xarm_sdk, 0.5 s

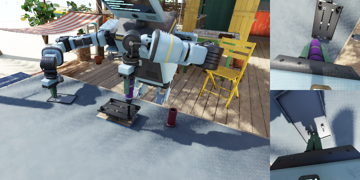R 509 -378 16, 0 -5 -100, 99 17 0, 3. L 518 145 208, 0 -4 -100, -100 0 0, 33. Base. Camera 1107 476 566, -78 -40 -47, -47 88 4
right.set_servo_cartesian([509.1, -377.8, 15.6, -179.8, 3.1, 99.5])
right.set_gripper_position(22)
left.set_servo_cartesian([517.9, 145.2, 208.2, 179.9, -2.1, -90.0])
left.set_gripper_position(254)
base.move(0.0, 0.0, 0.0)

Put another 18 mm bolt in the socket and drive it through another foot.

right.set_servo_cartesian([509.5, -377.7, 15.5, -179.7, 3.1, 99.5])
right.set_gripper_position(3)
left.set_servo_cartesian([517.8, 145.3, 201.2, 179.8, -2.1, -90.0])
left.set_gripper_position(2)
base.move(0.0, -0.2, 0.0)
